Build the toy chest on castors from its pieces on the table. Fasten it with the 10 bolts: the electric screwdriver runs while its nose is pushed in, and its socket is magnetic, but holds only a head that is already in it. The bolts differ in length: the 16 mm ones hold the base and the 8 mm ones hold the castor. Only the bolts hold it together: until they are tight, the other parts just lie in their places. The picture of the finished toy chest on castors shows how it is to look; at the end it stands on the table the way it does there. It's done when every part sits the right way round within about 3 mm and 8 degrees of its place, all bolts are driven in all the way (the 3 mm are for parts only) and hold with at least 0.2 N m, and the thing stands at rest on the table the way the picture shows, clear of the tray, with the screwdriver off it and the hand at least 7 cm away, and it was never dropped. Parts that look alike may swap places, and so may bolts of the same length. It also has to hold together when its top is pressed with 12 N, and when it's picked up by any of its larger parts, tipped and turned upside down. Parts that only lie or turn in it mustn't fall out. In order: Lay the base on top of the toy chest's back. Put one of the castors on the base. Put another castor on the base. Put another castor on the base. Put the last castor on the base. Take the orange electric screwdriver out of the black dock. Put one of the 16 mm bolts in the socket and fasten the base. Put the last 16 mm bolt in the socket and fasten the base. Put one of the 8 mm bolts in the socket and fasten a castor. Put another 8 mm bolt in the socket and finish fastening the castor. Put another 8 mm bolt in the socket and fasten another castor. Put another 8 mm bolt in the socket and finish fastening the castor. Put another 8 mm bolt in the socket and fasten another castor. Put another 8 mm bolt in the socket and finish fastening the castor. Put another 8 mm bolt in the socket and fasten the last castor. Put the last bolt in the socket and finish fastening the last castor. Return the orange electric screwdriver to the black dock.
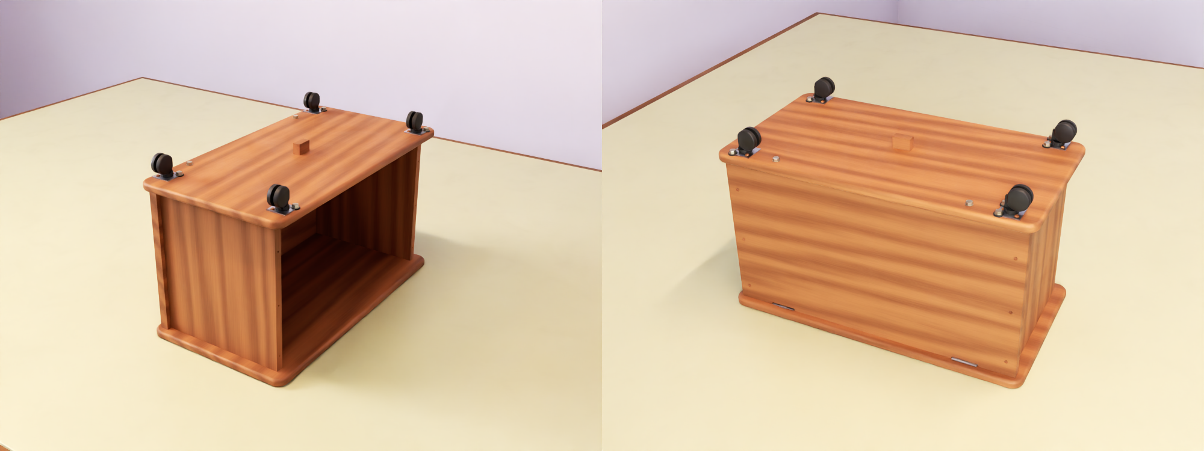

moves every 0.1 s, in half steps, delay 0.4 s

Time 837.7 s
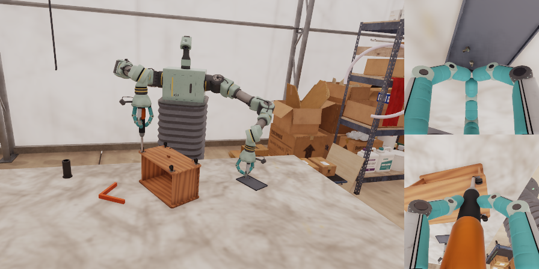C518 R434598565502600496501504600022t500479644i516508644m485510644e396539629 L571672598492600502503503400005t500510633i509495633m491494632e602588657

hold
hold
hold
hold
hold
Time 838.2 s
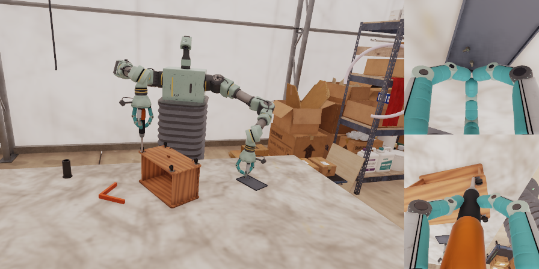C518 R434599565502600496501504600022t500479644i516508644m485510644e396540629 L571672598492600502503503400005t500510633i509495633m491494632e603588657

Re512496497
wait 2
R497498503
R497504503
R497510503
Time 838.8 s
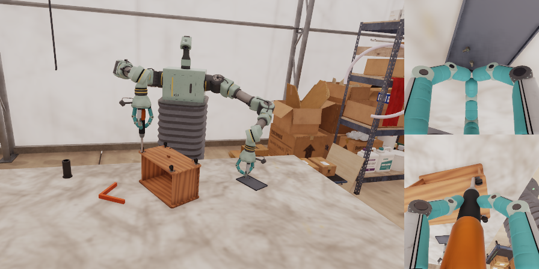C518 R434599565503600496501504600022t500479644i516508644m485510644e396540629 L571672598492600502503503400005t500510633i509495633m491494632e603588657

R498516505t500523487i472485479m528482478
R498524505t500518491i478489486m522486485
R495532504503500501500t500510496i488494494m513492493
R495536504t500501500i498499500m502499500
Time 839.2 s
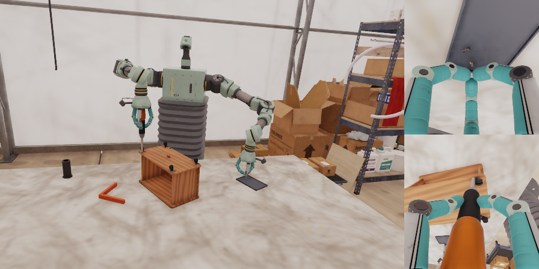C518 R434599565503600496501504600022t500479644i516508644m485510644e396539629 L571672598492600502503503400005t500510633i509495633m491494632e603588657

R494540502504500500500t500499500i501500500m499500500
R494544502t500498500i502501500m498501500
R494548502t500497500i503502500m497502500
R494550500t500493500i507505500m492504500
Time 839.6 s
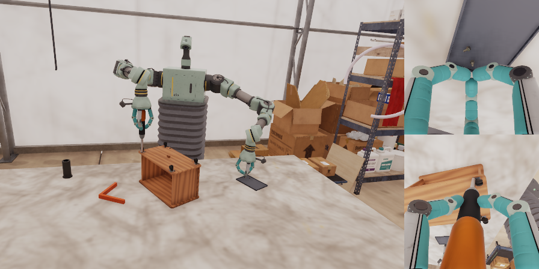C518 R434600565503600495501505600023t500478645i516508644m484510644e396540629 L571672598492600502503503400005t500510633i509495633m491494632e602588657

R494552500503500501500t500494501i506505501m493504501
Rt500496501i505504502m494503501
R494554502t500502502i500501503m500499502
Rt500503501i499500501
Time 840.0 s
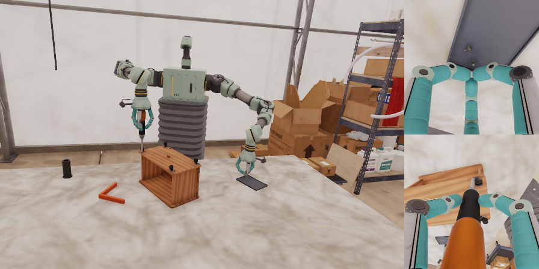C518 R434601565503600495501505600029t500475645i519510644m482512645e397541628 L571672598492600502503502400005t500510633i509495633m491494632e602588657

R494554502t500501501i500501501m499500501
Rt500506498i492495497m507495497
Rt500514495i482489492m517490492
Rt500524488i470482482m530483482
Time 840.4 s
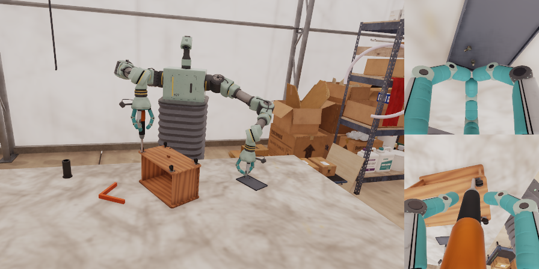C518 R434601565503600494502506600041t500471646i525514647m476515646e397541628 L571672598492600502503502400005t500510633i509495633m491494632e602588656

Rt500530482i465480472m535480472
Rt500528483i467481473m533481473
hold
hold
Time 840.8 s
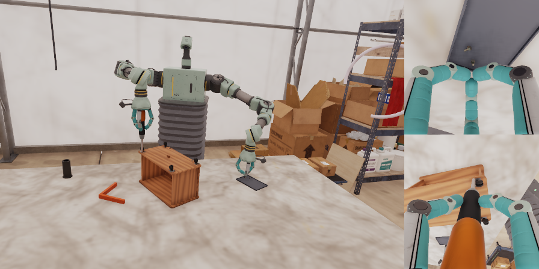C518 R434601565503600494502506600025t500478645i517509644m483510644e397541628 L571672598492600502503502400005t500510633i509495633m491494632e602588656

hold
hold
hold
R495552504
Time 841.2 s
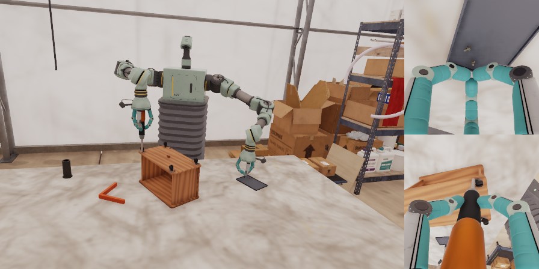C518 R434601565503600495502505600022t500480644i516509644m484510644e397541628 L571672598492600502503502400005t500510633i509495633m491494632e602588656

hold
hold
hold
hold
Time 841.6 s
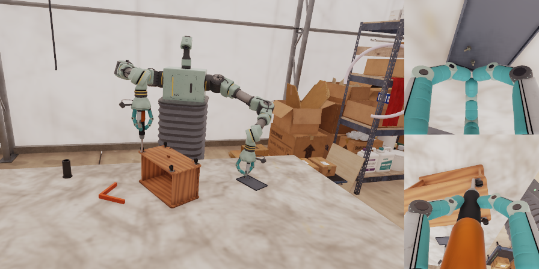C518 R434601565503600495502505600022t500480644i516509644m484510644e397541628 L571672598492600502503502400005t500510633i509495633m491494632e602588656

hold
hold
R496552502
hold
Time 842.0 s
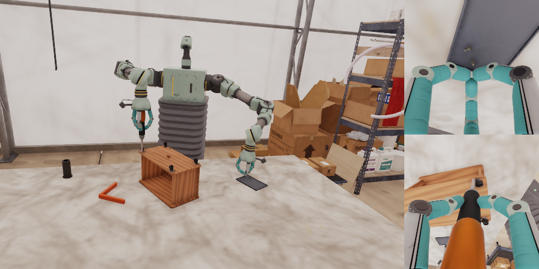C518 R434601565503600494502505600022t500479644i516508644m484510644e396541628 L571672598492600502503502400005t500510633i509495633m491494632e602588656

hold
R495552504
hold
hold
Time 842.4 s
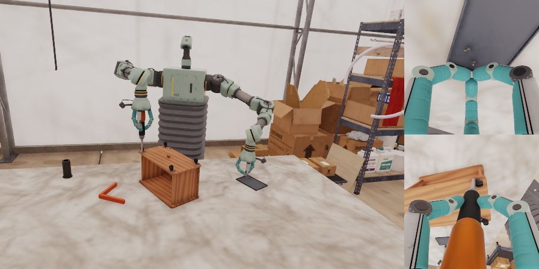C518 R434602565503600495502505600022t500480644i516509644m484510644e396541628 L571672598492600502503502400005t500510633i509495633m491494632e602588656

hold
R494552502
hold
hold
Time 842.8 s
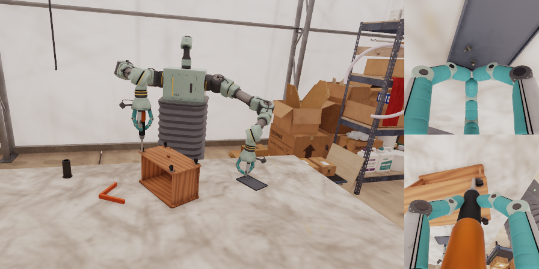C518 R434602565503600495500505600022t500479644i517507644m485511644e397541628 L571672598492600502503502400005t500510633i509495633m491494632e602588656

hold
hold
hold
hold
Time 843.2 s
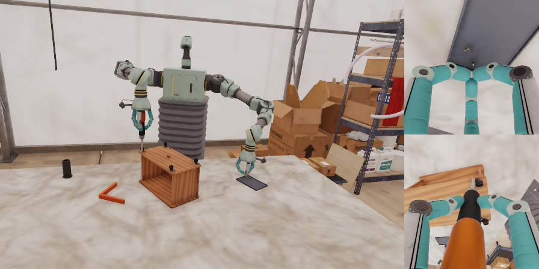C518 R434602565503600495501505600022t500480644i516508644m484510644e397541628 L571672598492600502503502400005t500510633i509495633m491494632e602588656

hold
hold
hold
hold
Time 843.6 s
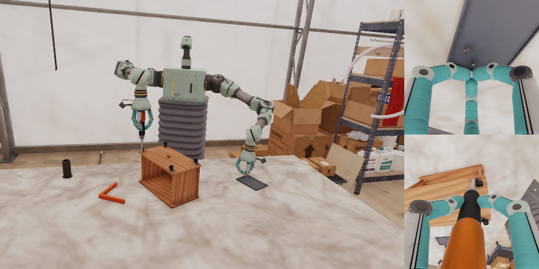C518 R434602565503600495502505600022t500480644i516508644m484510644e397541628 L571672598492600502503502400005t500510633i509495633m491494632e602588656

hold
hold
R495546504503500501500
R496538506500500500500
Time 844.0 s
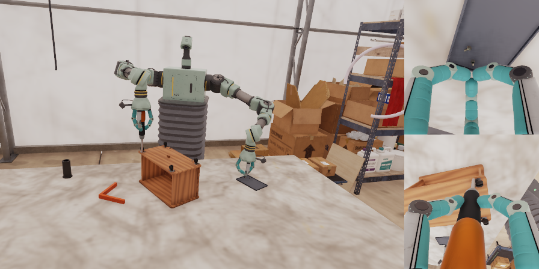C518 R434602565503600495502505600022t500480644i516508644m484510644e397541628 L571672598492600502503502400005t500510633i509495633m491494632e602588656

R494528507
R495518509499500498500
R497508508
R497500508
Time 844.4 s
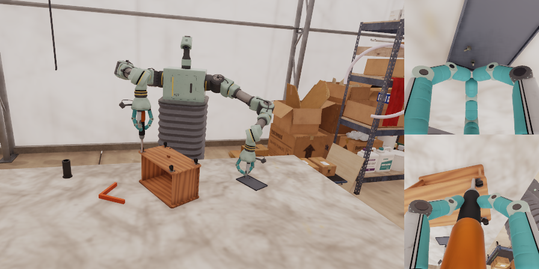C518 R434601565503600495502505600022t500479644i516508644m484510644e397541628 L571672598492600502503502400005t500510633i509495633m491494632e602588656

R499488507
R499474507498500501500i467482473
R499472507m532480473
R499476507
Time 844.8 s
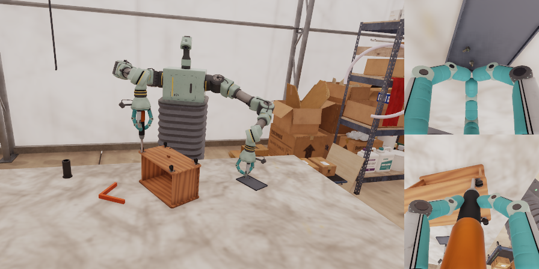C518 R434601565504600494502506600022t500479644i516508644m484510644e394541629 L571672597492600502503503400005t500510633i509495633m491494632e602588657

hold
R499482507500500500500
R499494507
hold
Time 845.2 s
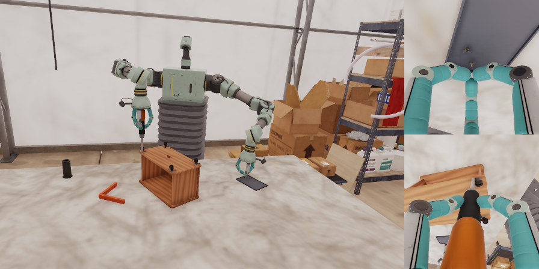C518 R434600565503600494501506600022t500479644i516508644m484510644e394539629 L571672597492600503503503400005t500510633i509495633m491494632e602588657

hold
R497498503
hold
hold
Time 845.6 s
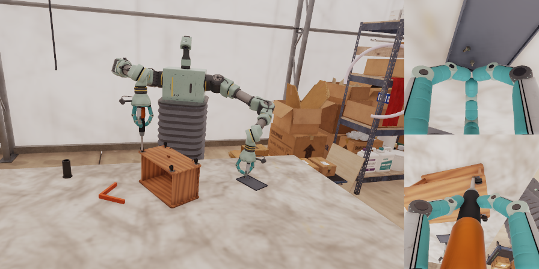C518 R434597566503600493501507600022t500479644i516508644m484510644e394538630 L571672598492600502503503400005t500510633i509495633m491494632e603588657

hold
hold
hold
hold
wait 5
